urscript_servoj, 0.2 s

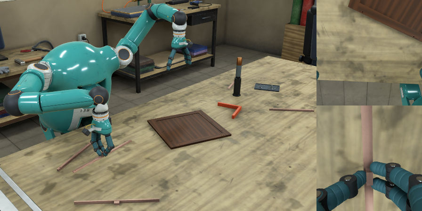R joints 104 68 -64 97 -88 95 45, 548 -223 91, 0 0 -100, -99 -13 0, 2, tips 0 -10 143, 12 9 145, -12 9 145. L joints 64 135 -22 116 -48 89 -69, 353 402 260, 0 0 -100, 0 -100 0, 126, tips 0 75 145, 12 -74 147, -12 -74 147. Torso joints 352. Base. Camera 1552 -873 813, -66 62 -41, 69 73 -1
servoj([1.8219, 1.1911, -1.1117, 1.6905, -1.5297, 1.6500, 0.7878]) # right
rq_move(251) # right
set_thumb([0.000, -0.010, 0.143]) # right
set_index([0.012, 0.009, 0.145]) # right
set_middle([-0.012, 0.009, 0.145]) # right
servoj([1.1095, 2.3629, -0.3904, 2.0174, -0.8461, 1.5456, -1.1998]) # left
rq_move(0) # left
set_thumb([0.000, 0.075, 0.145]) # left
set_index([0.012, -0.074, 0.147]) # left
set_middle([-0.012, -0.074, 0.147]) # left
set_torso([0.352])
set_base([0.000, 0.000, 0.0000])

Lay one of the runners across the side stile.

servoj([1.8228, 1.1888, -1.1126, 1.6881, -1.5304, 1.6509, 0.7877]) # right
rq_move(255) # right
set_thumb([0.000, 0.001, 0.138]) # right
set_index([0.012, 0.000, 0.141]) # right
set_middle([-0.012, -0.001, 0.141]) # right
servoj([1.1081, 2.3610, -0.3911, 2.0151, -0.8470, 1.5458, -1.2012]) # left
set_base([0.005, 0.026, -0.0004])
